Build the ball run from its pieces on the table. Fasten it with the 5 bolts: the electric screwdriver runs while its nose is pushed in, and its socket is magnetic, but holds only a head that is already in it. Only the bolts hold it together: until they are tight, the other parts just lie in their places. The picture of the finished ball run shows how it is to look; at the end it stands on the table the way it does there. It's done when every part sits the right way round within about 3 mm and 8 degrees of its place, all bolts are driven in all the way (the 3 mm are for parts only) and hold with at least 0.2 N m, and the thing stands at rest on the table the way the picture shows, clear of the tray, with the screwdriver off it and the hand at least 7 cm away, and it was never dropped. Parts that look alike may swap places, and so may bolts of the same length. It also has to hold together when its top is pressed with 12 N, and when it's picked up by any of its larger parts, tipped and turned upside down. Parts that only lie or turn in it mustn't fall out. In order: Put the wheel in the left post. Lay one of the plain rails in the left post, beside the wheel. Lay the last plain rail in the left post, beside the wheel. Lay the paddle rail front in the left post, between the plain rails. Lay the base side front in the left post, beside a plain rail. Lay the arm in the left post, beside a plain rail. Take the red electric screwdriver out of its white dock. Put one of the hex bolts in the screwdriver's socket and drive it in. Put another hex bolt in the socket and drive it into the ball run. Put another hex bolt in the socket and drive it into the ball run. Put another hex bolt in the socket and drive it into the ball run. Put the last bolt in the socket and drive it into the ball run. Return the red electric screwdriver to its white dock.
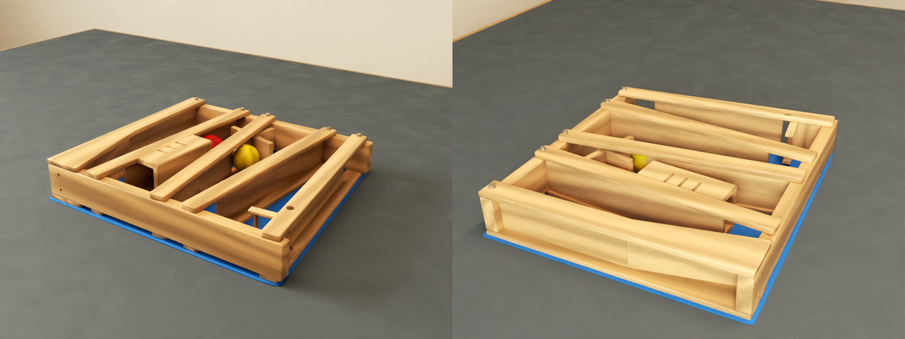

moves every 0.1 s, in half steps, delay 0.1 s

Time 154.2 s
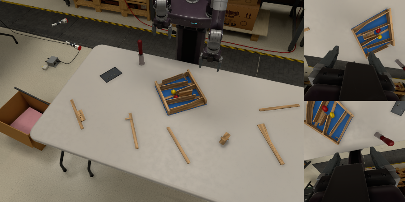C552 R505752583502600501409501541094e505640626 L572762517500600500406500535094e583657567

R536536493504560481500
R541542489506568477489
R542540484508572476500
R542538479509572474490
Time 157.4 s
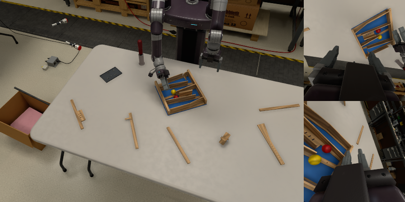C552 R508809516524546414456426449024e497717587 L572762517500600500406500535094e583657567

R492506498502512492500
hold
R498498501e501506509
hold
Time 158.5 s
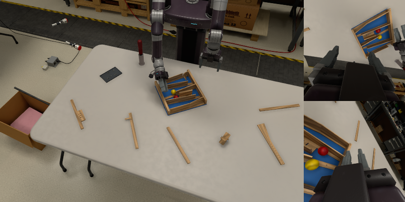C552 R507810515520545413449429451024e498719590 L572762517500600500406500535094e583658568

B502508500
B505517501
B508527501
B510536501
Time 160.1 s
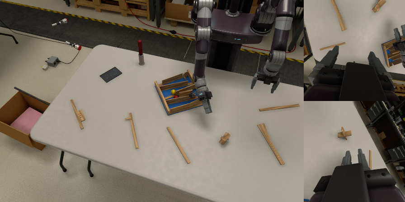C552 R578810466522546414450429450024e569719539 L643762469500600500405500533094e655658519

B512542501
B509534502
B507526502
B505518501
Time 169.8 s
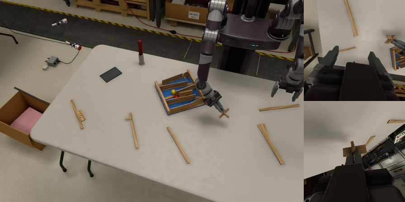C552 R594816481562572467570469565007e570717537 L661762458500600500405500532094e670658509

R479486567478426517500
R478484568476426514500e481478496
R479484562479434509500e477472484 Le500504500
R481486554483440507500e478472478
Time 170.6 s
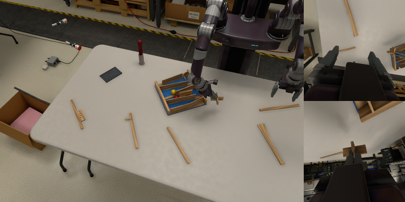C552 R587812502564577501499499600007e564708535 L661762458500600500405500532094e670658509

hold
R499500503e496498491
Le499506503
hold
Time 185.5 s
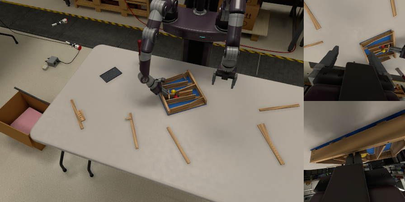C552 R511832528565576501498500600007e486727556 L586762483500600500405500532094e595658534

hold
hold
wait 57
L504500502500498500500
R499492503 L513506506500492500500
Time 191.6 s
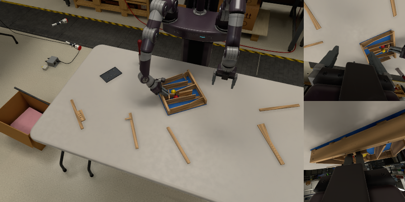C552 R511832528565576501498499600014e486727556 L586762483500600500405500532094e595658534

R499484503 L529516507500482500500
R501470502 L547528509500470500500
R497456502498498501500 L564538510500458500489
R487446506498494504500 L578546513500448500500
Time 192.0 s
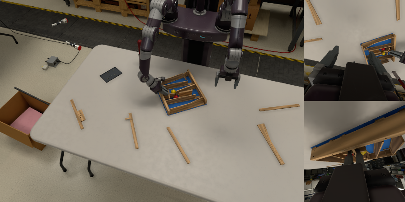C552 R511827528565576501498500600014e486721557 L594767484500600501401500515094e600660532

R472444509494490509500 L588550516499444498479
R451450513491482516500 L590552517499440498500
R430458518487474521500 L588554516499440498485
R413466522484468527500 L588554516499440498500
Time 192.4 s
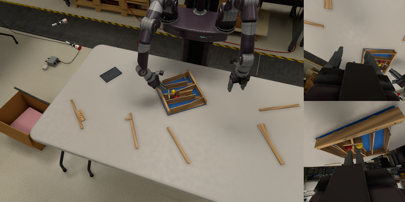C552 R504818529559581502491504599014e485710558 L610777487499600501403500477068e608664528

R403472521484466530500 L588554516499440498489
R400472519485464532500 L589552515499440498500
R396470517486462533500 L592554516499440498500
R396468517488462532500 L592554516498440497500
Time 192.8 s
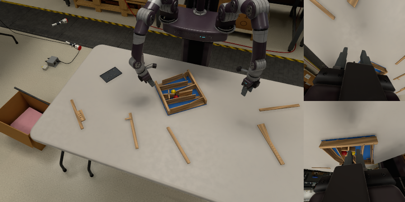C552 R482810534537593503462512592014e479697564 L632791490499600501427500432042e625675524

R397466516489464531500 L590552517498440497500
R396462514489464531500 L589552515499440498500
R401460511491466530500 L589552515499442498503
R415464509494472528500 L590552512499444498500
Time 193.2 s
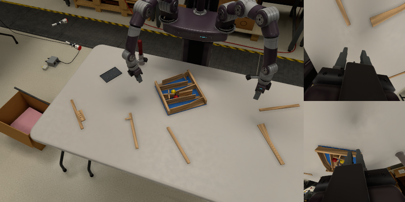C552 R460803536515599502436509577014e476690570 L651803493499600501464500407043e639687524

R431470505496476522500 L587550512499446498495
R452478503498484516500 L577544511501452497500
R468486502499490510500 L562534509499460496500
L542522508498472497500
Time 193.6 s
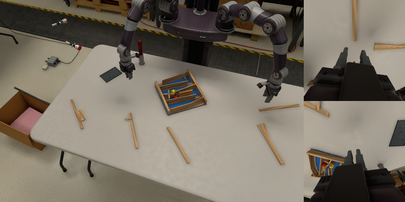C552 R447797537502600500425501566014e475686572 L669814496499600501501501400040e649698526

L522512504499484498500
L511504502
hold
L501498502
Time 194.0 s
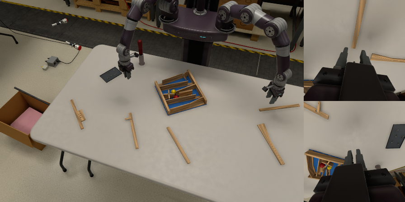C552 R446797537500600500424500565014e475686572 L673817496500600501512501401040e651701527

hold
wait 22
L501504502
L502512503
L505524504
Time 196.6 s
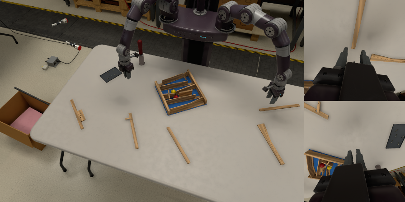C552 R446797537500600500424500565014e475686572 L674818496500600500511500401040e652702527

L509538503
L512550504
L515560504497500499500
L513560506
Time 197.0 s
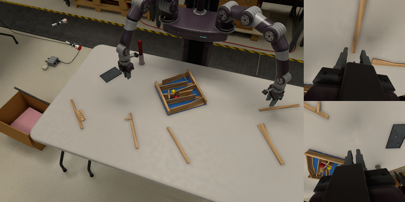C552 R446797537500600500424500565014e475686572 L676827496500600501511501401040e654714527

L509554503
L506544501499500498503
L503532501
L501520502499498498496
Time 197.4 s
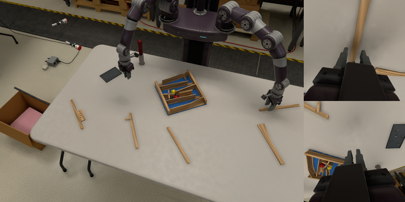C552 R446797537500600500424500565014e475686572 L678839497500600500511500401043e654725528

L501508502
L501502502497500499496
hold
L498500501500500500496
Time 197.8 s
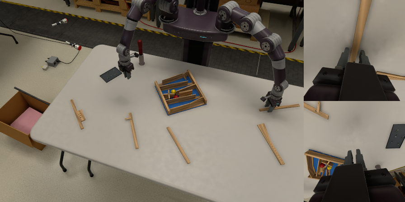C552 R446797537500600500424500565014e475686572 L678841497500600499512499401035e654726528

L498500501
L499500503500500500496
hold
L499498503500500500496
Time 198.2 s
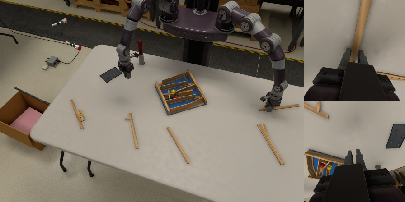C552 R446797537500600500424500565014e475686572 L678842497500600500512500401027e654727528

hold
L500498500500500500496
hold
L498498501500500500496
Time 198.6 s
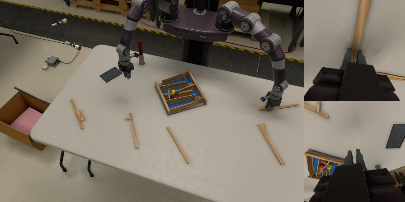C552 R446797537500600500424500565014e475686572 L678842497500600500512500401020e654727528

hold
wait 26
L501496502500500500490
L501492502
L499486503
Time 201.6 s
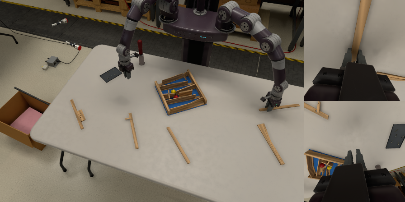C552 R446797537500600500424500565014e475686572 L678842497500600500512500401019e654727528

L497478502
L496466501498498501500
L491454501501490504500
L483446504501478509500
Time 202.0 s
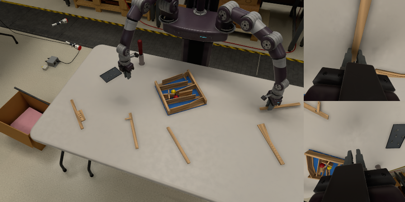C552 R446797537500600500424500565014e475686572 L678837496500600499513499401019e654722528

L473442503500464514500
L467444501501454519500
L460450498501444523500
L453454495503436527500
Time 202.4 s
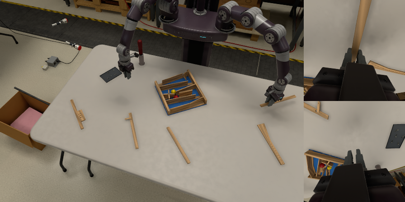C552 R446797537500600500424500565014e475686572 L673826496491600498537502407019e655711528

L452460489503434529500
L453466483503434529500
L458470480503436529500
L460474476504436531500
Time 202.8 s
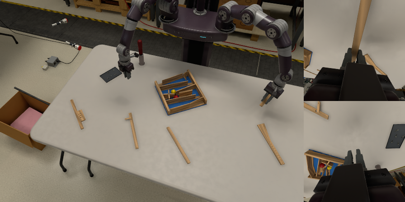C552 R446797537500600500424500565014e475686572 L662817493472596491578517440019e655703529

L462480472503436534500
L468486471504440531500
L474490472503448527500
L481494479500460522500
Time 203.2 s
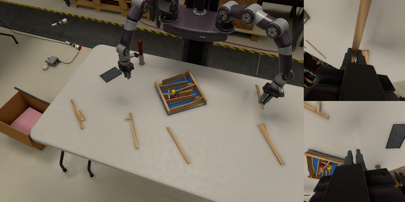C552 R446797537500600500424500565014e475686572 L655813487458588478590538481019e655704529

L487498487501472516500
L494498494501482512500
L496498498
hold
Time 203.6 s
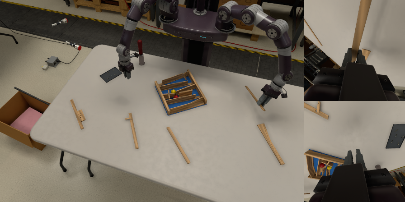C552 R446797537500600500424500565014e475686572 L653813484454584470588548498019e656706530

L498498501
L498498501
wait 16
L495498503
L486498507502502499500
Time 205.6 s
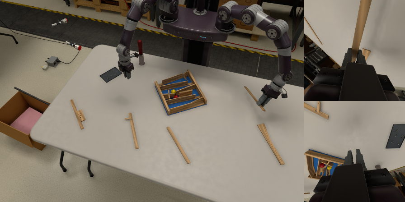C552 R446797537500600500424500565014e475686572 L652813484454583470588548498019e656706530

L468500514503506498500
L448502523505512497500
L429502531506516494500
L415502535507520493500
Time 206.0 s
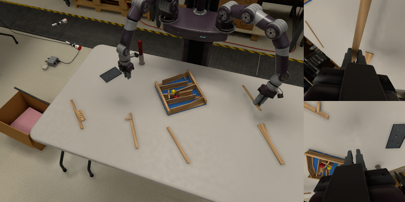C552 R446797537500600500424500565014e475686572 L644814487454585475589546493019e651702527

L407504541510522493500
L405504542510524493500
L406502543509528492500e438478469
R499498503e501502502 L403502546508530490500
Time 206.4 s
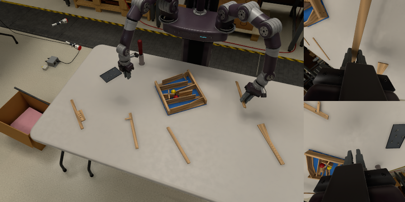C552 R446797537500600500424500565014e475686571 L624815495456589488589541481019e638697521

L405504544505532489500
L405506544505534489500
L406502539504536488500
L408502535501538487500
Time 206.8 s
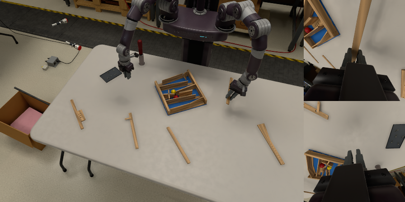C552 R446797537500600500424500565014e475687572 L606816503462593501586535463019e624695518

L407500533501540487500
L405500527498542487500
L406500522497542485500
L406500514496542486500
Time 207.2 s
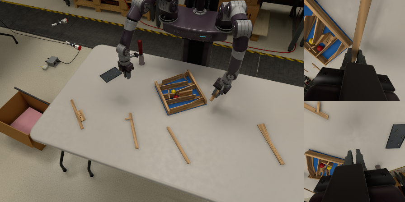C552 R446797537500600500424500565014e475687572 L585817510475596511574526439019e601693516

L403500509494540487500
L403498502492538491500
L403498495490536492500
L404496489490532492500
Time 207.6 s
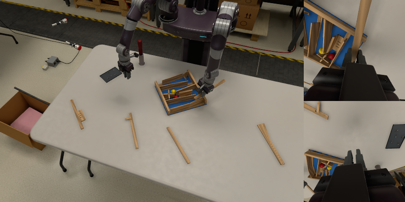C552 R445797537500600500424500565014e475687572 L561817512490599511551515415019e572693521

L403496485490530492500
L404494482488526493500
L411494482488522496500
L421496483491518497500
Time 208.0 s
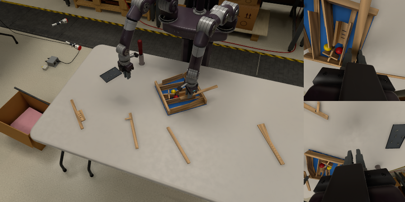C552 R445797537500600500424500565014e475687572 L542817509498600506534507406019e559695527

L439498488492514498500
L461498492494510499500
L479496494496506501500
L493496497498502501500
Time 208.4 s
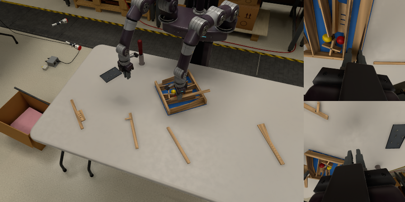C552 R445797537500600500424500565014e475687572 L528816506501600500523500403019e551699532

L498498501
hold
L501498502
hold
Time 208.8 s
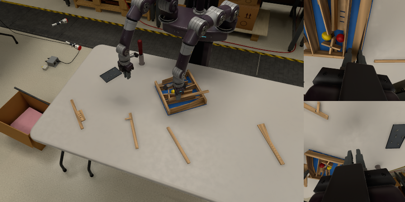C552 R445797537500600500424500565014e475687572 L526816506500600500522500403019e551699532

hold
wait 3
B495495500
B485487500
B474477500
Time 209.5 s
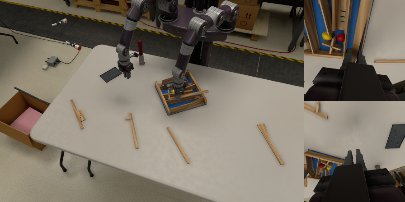C552 R445797538500600501424500565014e474687573 L526817507500600500522500403019e551699533

B465469500
B460464500
B457462500
B457462500
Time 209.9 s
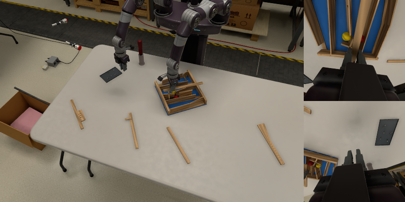C552 R435797562500600500424500565014e465686597 L516816531500600499522499403019e541698557

B462466500
B469473500
B479481499
B490491499
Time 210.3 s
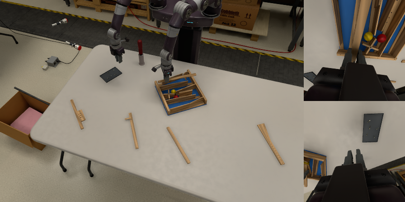C552 R428797579501600500424501565014e458687613 L509816548500600499522499403019e534699573

hold
hold
hold
hold
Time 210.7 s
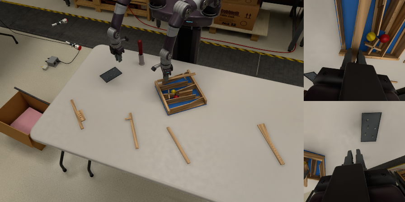C552 R428797579500600500424500565014e457687614 L509817547500600500522500403019e534699574

hold
hold
hold
hold
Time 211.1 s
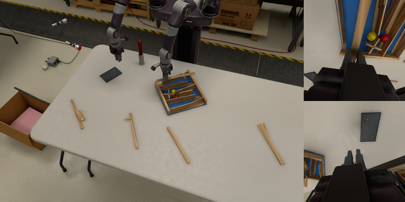C552 R427797580501600500424500565014e457687614 L509816548500600499522499403019e533699574

hold
hold
hold
hold
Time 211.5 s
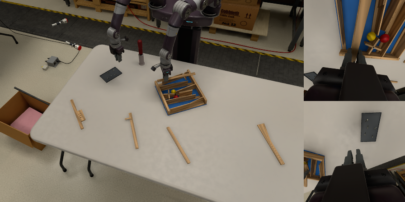C552 R427797579500600500424500565014e457687614 L509816548500600500522500403019e533699574

hold
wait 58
L503502501
L503514501
L503526501
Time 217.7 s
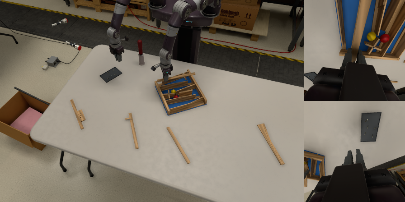C552 R427797579500600500424500565014e457687614 L509817548500600500522500403019e533700574

L501530502
L501526502
L503514501
L503502501
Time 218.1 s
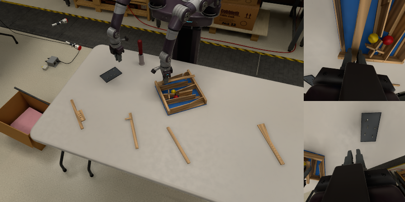C552 R427797579500600500424500565014e457687614 L509823548500600500522500403019e533705573

hold
hold
hold
L503500501503500501500
L503504501507500503500
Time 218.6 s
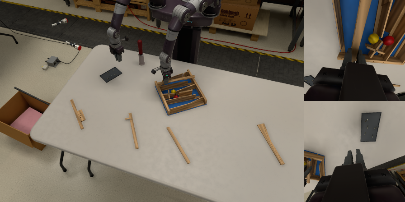C552 R427797579500600500424500565014e457687614 L509823548500600500522500403019e533706573

L502508499509500503500
L503510498509500503500
L503508498508500504500
L503508501507500503500
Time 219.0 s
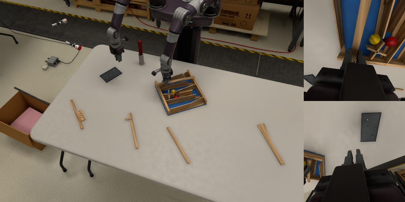C552 R427797579500600500424500565014e457687614 L509826547498600506522507403019e535709571

L501508502507500503500
L503510501507500503500
L503510501506500501500
L501508502506500501500
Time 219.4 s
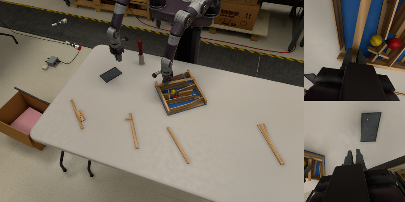C552 R427797579500600500424500565014e457687614 L509828547497599512522512403019e536713570

L501508502
L502506499
L504504502
L501502504
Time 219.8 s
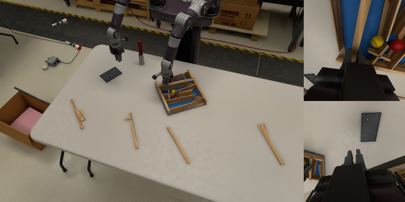C552 R427797579500600500424500565014e457687614 L509830547497599514522514403019e536715569

L502502506
L502502506
L501502509
L501502512
